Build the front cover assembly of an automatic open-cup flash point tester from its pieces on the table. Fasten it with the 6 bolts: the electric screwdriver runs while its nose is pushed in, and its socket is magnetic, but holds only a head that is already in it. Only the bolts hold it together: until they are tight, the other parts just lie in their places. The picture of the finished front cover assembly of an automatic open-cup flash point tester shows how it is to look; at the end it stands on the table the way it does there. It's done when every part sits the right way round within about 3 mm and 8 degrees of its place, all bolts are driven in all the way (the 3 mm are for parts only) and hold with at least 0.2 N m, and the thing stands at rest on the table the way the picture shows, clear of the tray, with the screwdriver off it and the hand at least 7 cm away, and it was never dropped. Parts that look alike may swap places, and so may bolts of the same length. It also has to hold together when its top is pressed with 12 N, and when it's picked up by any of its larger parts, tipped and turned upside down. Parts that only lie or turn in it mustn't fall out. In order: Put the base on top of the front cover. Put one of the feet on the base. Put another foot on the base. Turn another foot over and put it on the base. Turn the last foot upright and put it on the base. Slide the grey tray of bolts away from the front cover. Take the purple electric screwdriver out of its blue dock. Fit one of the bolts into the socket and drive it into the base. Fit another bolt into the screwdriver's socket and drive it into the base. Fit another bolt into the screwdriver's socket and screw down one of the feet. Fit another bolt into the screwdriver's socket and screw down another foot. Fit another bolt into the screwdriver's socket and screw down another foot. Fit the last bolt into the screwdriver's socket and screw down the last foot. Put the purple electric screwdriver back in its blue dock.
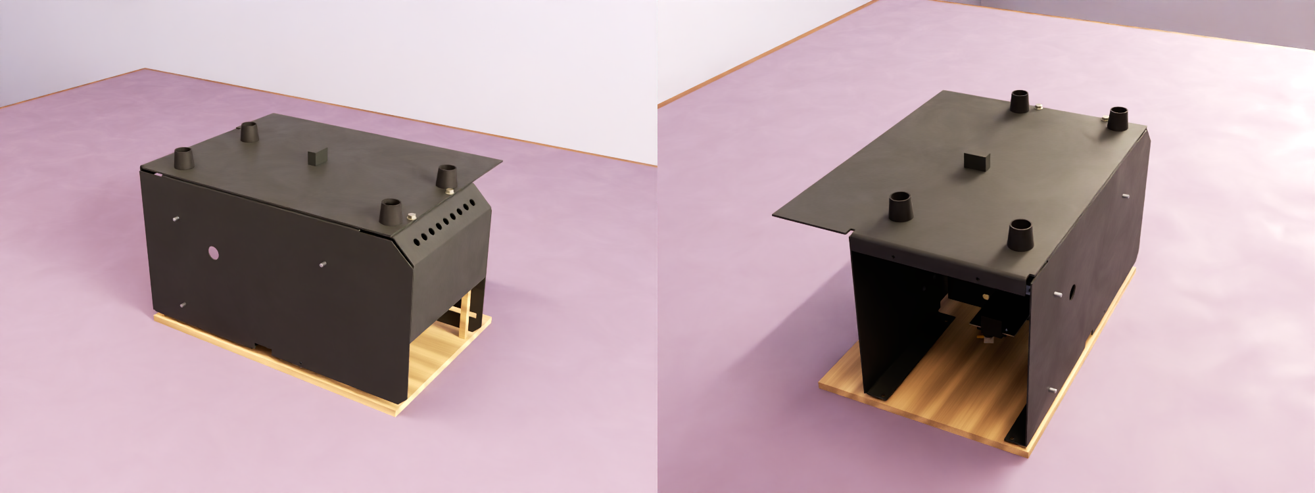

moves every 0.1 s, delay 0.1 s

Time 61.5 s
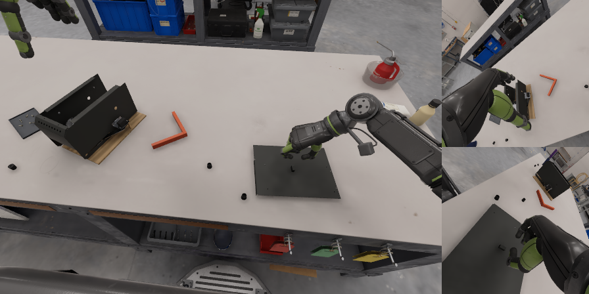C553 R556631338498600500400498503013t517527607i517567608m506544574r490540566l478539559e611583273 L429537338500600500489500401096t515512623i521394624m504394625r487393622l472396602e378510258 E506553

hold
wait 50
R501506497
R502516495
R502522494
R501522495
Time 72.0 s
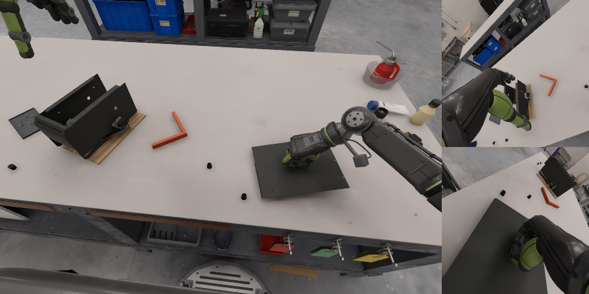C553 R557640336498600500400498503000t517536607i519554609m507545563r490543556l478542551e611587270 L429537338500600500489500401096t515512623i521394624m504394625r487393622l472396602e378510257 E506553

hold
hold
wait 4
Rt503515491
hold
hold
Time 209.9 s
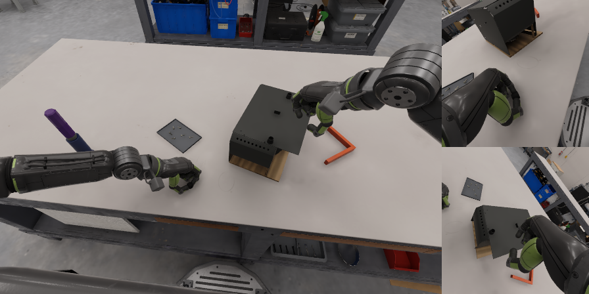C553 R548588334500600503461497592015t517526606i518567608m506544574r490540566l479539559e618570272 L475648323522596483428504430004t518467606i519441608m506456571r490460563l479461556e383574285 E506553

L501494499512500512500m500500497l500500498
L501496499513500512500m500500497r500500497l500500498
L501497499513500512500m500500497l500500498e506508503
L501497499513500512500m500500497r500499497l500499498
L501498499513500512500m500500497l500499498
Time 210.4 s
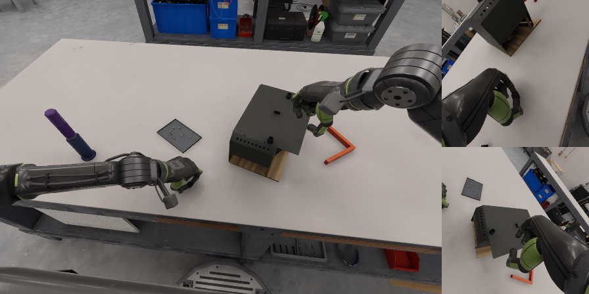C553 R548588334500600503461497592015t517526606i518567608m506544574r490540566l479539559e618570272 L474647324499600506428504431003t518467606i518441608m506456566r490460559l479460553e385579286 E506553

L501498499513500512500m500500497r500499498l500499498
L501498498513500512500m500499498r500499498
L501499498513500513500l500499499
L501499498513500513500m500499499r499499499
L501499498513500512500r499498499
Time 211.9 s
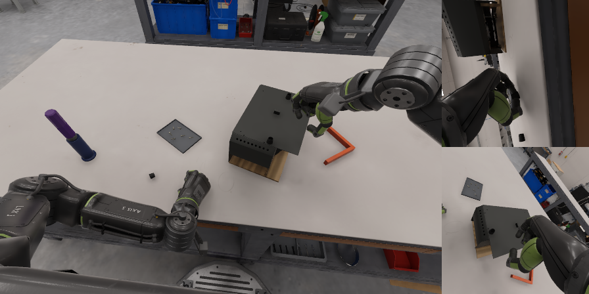C553 R548589334500600503461497592015t517526606i518567608m506544574r490540566l479539559e617570272 L473647325449562560426503433004t517467607i518441608m506455563r490457556l478458551e405599291 E506553

L499500499t501502500i500498500
Lt501504500i500496499
Lt500506500i499493499m500500501r500501501l500500501
Lt500508500i499491500m500501505r500502504l500500503
Lt499504500i499494500m500501506r500501503l500501503
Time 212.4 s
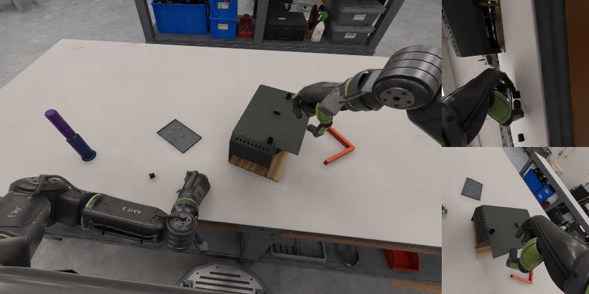C553 R548589334500600503461497592015t517526606i518567608m506544574r490540566l479539559e618570272 L473647325449562560426503433012t518472607i518436607m506455563r490458556l478458551e405599291 E506553

Lm500500506r500501506l501502505
L500497499m500500506
L500492498499500499500m500500505r500500502l500500502
L500487497497500497500m500501504r500500502l500500502e496494505
L500487497493500494500r500500502
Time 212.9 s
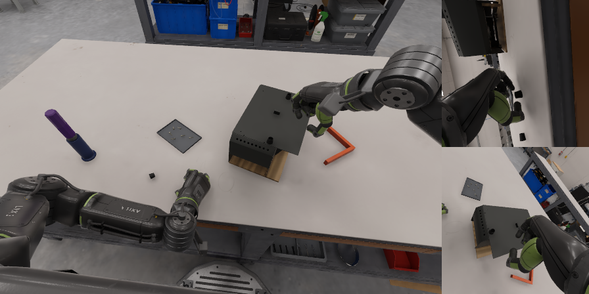C553 R548588334500600503461497592015t517526606i518567608m506544574r490540566l479539559e617570272 L473644325450564558426503433016t517475607i517431608m506456573r490459562l478460557e404597292 E506553

L501489496489500490500
L500489495488500488500r500500502l501500501
L500490493488500488500
L500491494490500490500r500501501l500500501
L500494497493500493500r500501501l500501501
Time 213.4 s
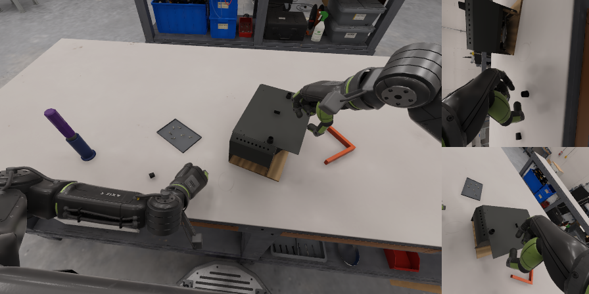C553 R548588334500600503461497592015t517526606i518567608m506544574r490540566l479539559e618569272 L474639321465583543426503433016t517475607i517431608m506457574r490459565l479460559e396591290 E506553

L500497498
L500498499499500499500
L500499499
hold
hold
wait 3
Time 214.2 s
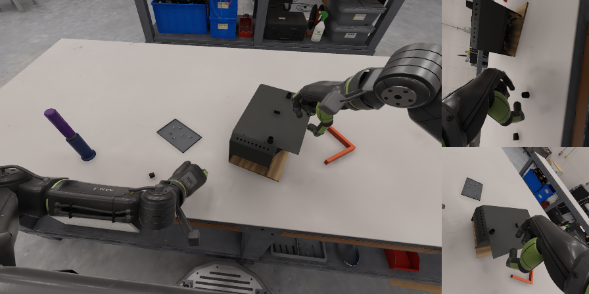C553 R548588334500600503461497592015t517526606i518567608m506544574r490540566l479539559e617569272 L474639321467585540426503433016t517475607i517431608m506457574r490460566l479461560e395590290 E506553

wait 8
L500503500499501499500
L499511501497503498500
L499513502494505496500
L499508502490508494500
L498502502489509493500
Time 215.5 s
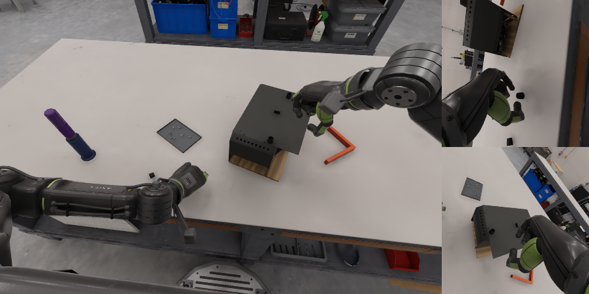C553 R548588334500600503461497592015t517526606i518567608m506544574r490540566l479539559e617569272 L474643322473589536422502437016t517475607i517431608m506457574r490460566l479461560e393588289 E506553

L498499502488509492500e485476499
L499498503488509492500
L500498503488510492500
L499499502488510493500
L499499502489509493500
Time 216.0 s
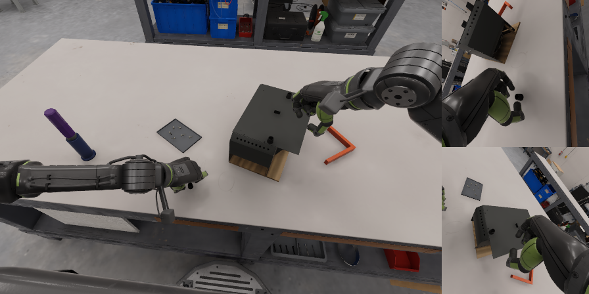C553 R548588334500600503461497592015t517526606i518567608m506544574r490540566l479539559e618569272 L475644323491598518412501452016t517475607i517431608m506457574r490460566l479461560e386577288 E506553

L499500502489509493500
L499501502490508493500
L499503502493505495500
L500508501
L500510500
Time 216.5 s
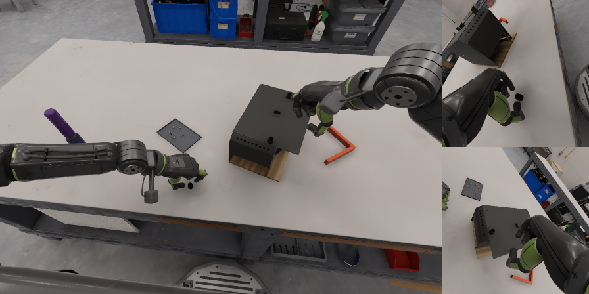C553 R548588334500600503461497592015t517526606i518567608m506544574r490540566l479539559e618569272 L475646324503600502407504464016t517475607i517431608m506457574r490460566l479461560e385570290 E506553

L500508499
L500505498
L500502499
hold
hold
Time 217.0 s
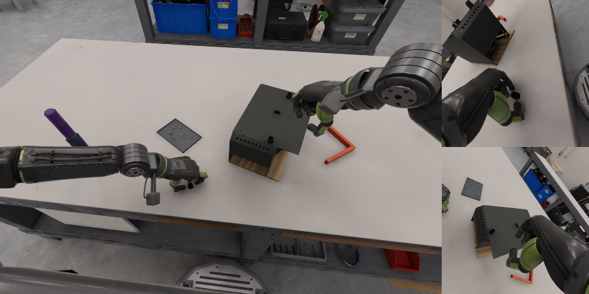C553 R548588334500600503461497592015t517526606i518567608m506544574r490540566l479539559e618569272 L475649324503600502407503464016t517475607i517431608m506457574r490460566l479461560e385571291 E506553

Lt501495500i501505500
hold
hold
Li500505500
Lt500499500i500505500
Lt500499500i500505500
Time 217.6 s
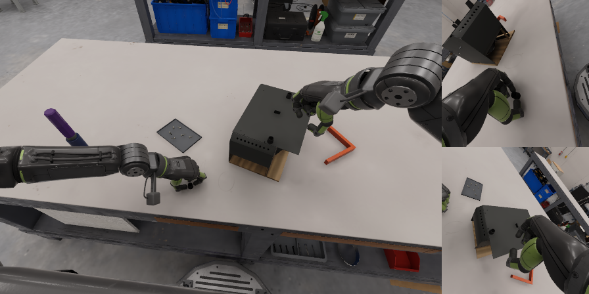C553 R548588334500600503461497592015t517526606i518567608m506544574r490540566l479539559e618569272 L475649324503600502407503464007t518470607i518438608m506457574r490460566l479461560e385571291 E506553

Lt500497500i501505500
Lt500496500i501505500
Lt500500499i500501499
Lt500498498i500502498m500500499r500500499l500499499
Lt501496497i501504497m500500497r500500497l501500497
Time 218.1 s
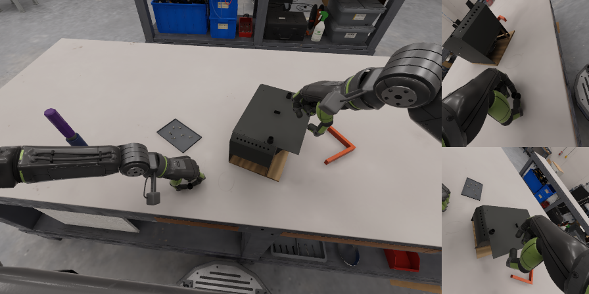C553 R548588334500600503461497592015t517526606i518567608m506544574r490540566l479539559e618569272 L475649324503600502407503464005t517469607i518441608m506457574r490460566l479461560e385571291 E506553

L500495499i501504498
L499490499t500496498i501505498m500500497r500500497l501499497
L499488499m500500497r500500497l501499497
L500489498m500500497
L501493499m500500497r500500497l500500498
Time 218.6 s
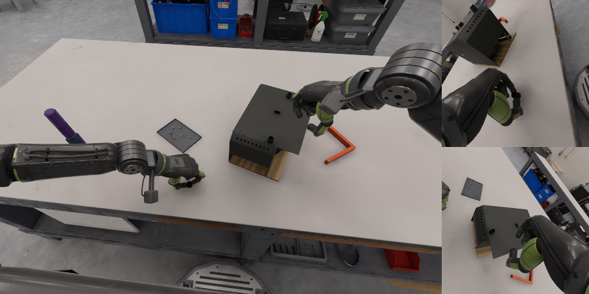C553 R548588334500600503461497592015t517526606i518567608m506544574r490540566l479539559e618569272 L474645324503600502407503464004t518467606i518441608m506457569r490460561l479460555e384569290 E506553

Lm500500497r500499497l500500498
Lm500500497l500500498
Lm500500497r500499497l500499498
hold
Lm500499498r500499498l500499499
Ll500499499
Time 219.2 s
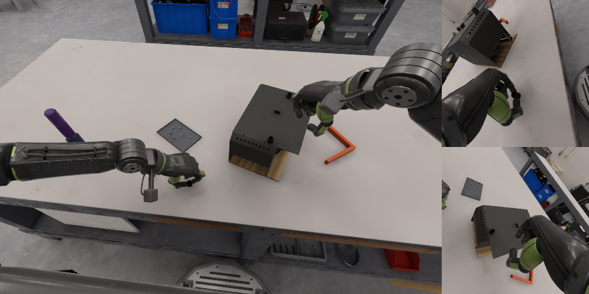C553 R548588334500600503461497592015t517526606i517567608m506544574r490540566l479539559e618569272 L474644324503600502407503464004t518467606i518441608m506457564r490459557l479459552e384569290 E506553

Lm500499499r500499499
L500496499m500499499r500499499
L500486499i501506497r499498499
L500473499e496485500
L500461499
L500452500t500497498
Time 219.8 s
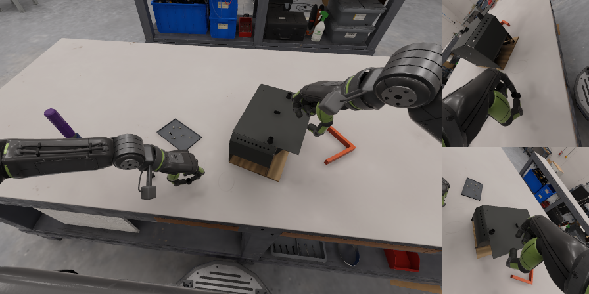C553 R548588334500600503461497592015t517526606i518567608m506544574r490540566l479539559e618569272 L474638324503600502407504464005t518467606i518441608m506455563r490457556l478458551e383566290 E506553

L500449500
L500449500
L500450499
L500453498
L500462498e499484499
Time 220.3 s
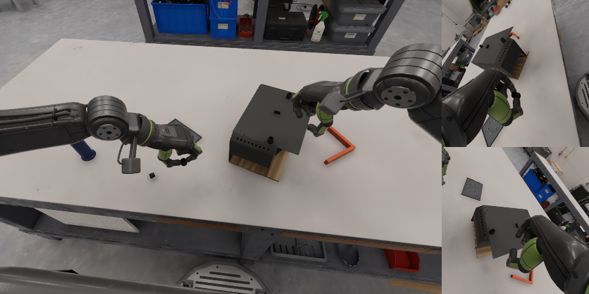C553 R548588334500600503461497592015t517526606i518567608m506544574r490540566l479539559e618570272 L474611324503600502407504464005t518467606i518441608m506455563r489457556l478458551e380555288 E506553

L500473499
L500486499
L500497499
hold
hold
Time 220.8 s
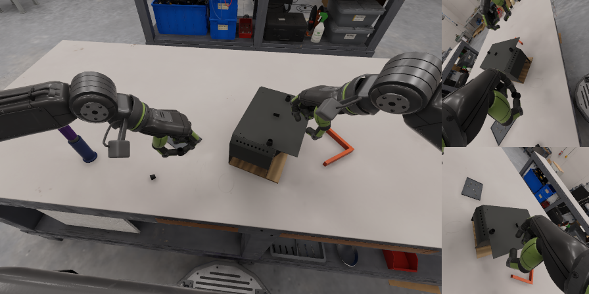C553 R548591334500600503461497592015t517526606i518567608m506544574r490540566l479539559e618571271 L474602324503600502407503464005t518467606i518441608m506455563r489457556l478458551e380553288 E506553

hold
B500499500
B500490500
B500476500
R504500498500500501500 B500463500
R508500498 B500454500
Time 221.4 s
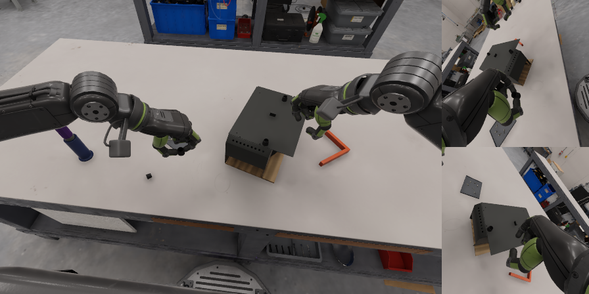C553 R549590334500600503461497592015t517526606i518567608m506544574r490540566l479539559e619571271 L476602324504600501407504464005t518467606i518441608m506455563r489457556l478458551e380553288 E506553

B500451499
B500455500
B500464500
B500478500
hold
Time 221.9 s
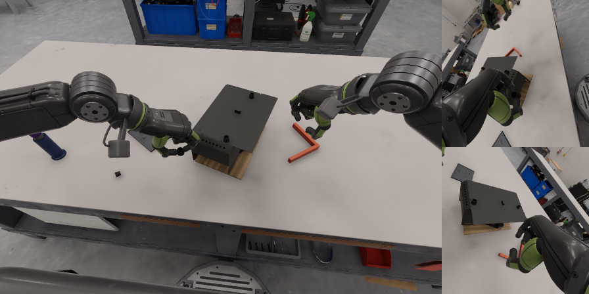C553 R547591334499600503461496592015t517526606i517567608m506544574r490540566l479539559e614571271 L473602324502600502407503464005t518467606i518441608m506455563r489457556l478458551e376553288 E506553

hold
hold
hold
hold
hold
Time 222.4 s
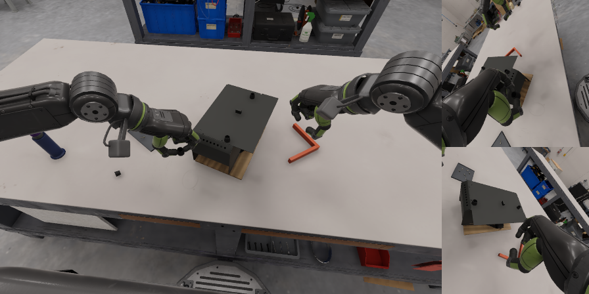C553 R548590334499600503461497592015t517526606i518567608m506544574r490540566l479539559e618571271 L474602324503600502407504464005t518467606i518441608m506455563r489457556l478458551e380553288 E506553

hold
hold
hold
hold
hold
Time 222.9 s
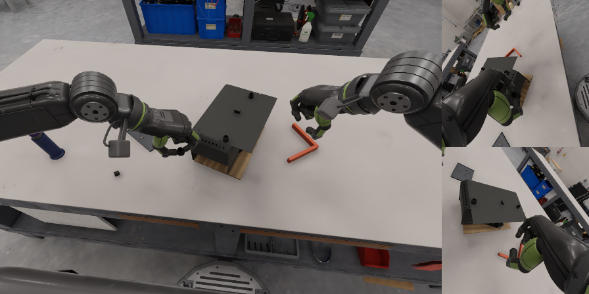C553 R548590334499600503461497592015t517526606i518567608m506544574r490540566l479539559e618571271 L474602324503600502407503464005t518467606i518441608m506455563r489457556l478458551e380553288 E506553

hold
Lt500497499
hold
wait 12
L501499501
L505499511500496500500
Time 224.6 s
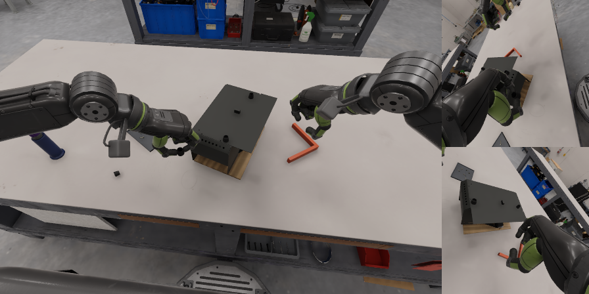C553 R548590334499600503461497592015t517526606i517567608m506544574r490540566l479539559e618571271 L474602324503600502407503464005t518468607i518441608m506455563r489457556l478458551e380553288 E506553

L510498523500492500500
L516496535500488500500
L520494543500486500500
L520494547501484500500
L519495548501484500500e529497527
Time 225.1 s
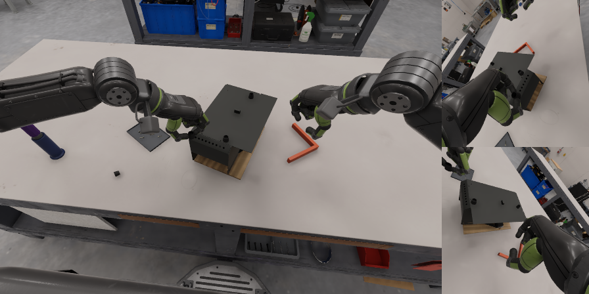C553 R548590334499600503461497592015t517526606i517567608m506544574r490540566l479539559e618571271 L481601338503600501414503449005t518468607i518441608m506455563r489457556l478458551e388554298 E506553

Re500500500 L518498547501484500500
L517500546501484500500
L517502548501484500500
L517508548501484500500
L519507547502484500500
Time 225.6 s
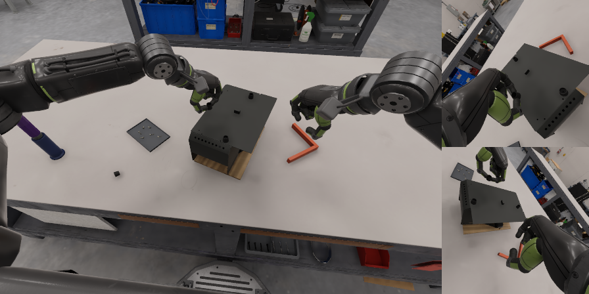C553 R548591334499600503461497592015t517526606i518567608m506544574r490540566l479539559e618571271 L491601365502600502433503426005t518468607i518441608m506455563r489457556l478458551e405552311 E506553

L520508544501484500500
L519509545501484500500
L517509545502485500500
L513507537502488500500t501496498
L509505526501491500500
